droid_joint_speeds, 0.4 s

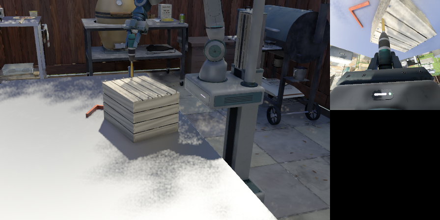R joints 26 4 11 119 42 49 -91, 507 -3 355, 38 44 -82, -77 64 -1, 34. Torso joints 525. Base. Camera 855 1555 662, -30 -88 -37, -95 31 2

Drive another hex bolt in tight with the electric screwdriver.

[0.00, 0.01, 0.00, 0.01, 0.01, -0.01, -0.01, 1.00, 0.000, 0.000, 0.000, 0.000]
